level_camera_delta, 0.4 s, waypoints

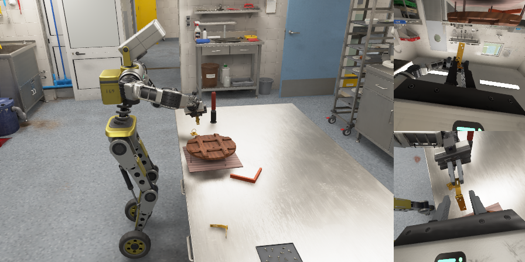R -13 731 1808, 14 68 72, 99 -17 -3, 45. L -7 755 1872, -4 -7 -100, 99 -17 -2, 12. Base. Camera 926, -1 42 91, 100 1 0

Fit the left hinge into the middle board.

R500499500499501500497 L500500500500500500496 B500500500
